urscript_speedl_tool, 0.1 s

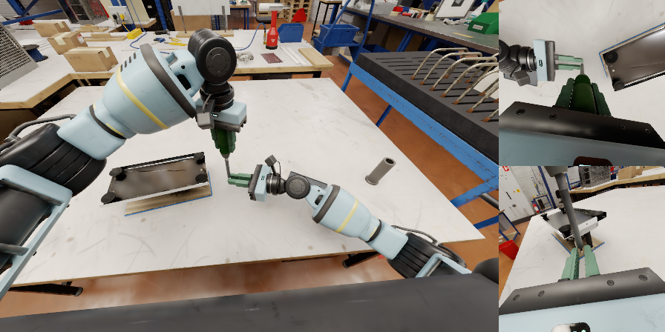R -55 448 328, -95 19 27, 27 0 96, 12. L -65 304 335, 0 100 0, -93 0 37, 31. Base. Camera 537, 0 76 65, 100 0 0

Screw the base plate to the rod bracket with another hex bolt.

speedl(in_tool([0.001, 0.000, -0.011, 0.00, 0.00, 0.00]), a=5) # right
rq_move(228) # right
speedl(in_tool([-0.002, 0.002, -0.011, 0.00, 0.00, 0.00]), a=5) # left
rq_move(253) # left
set_base([0.000, 0.000, 0.00])
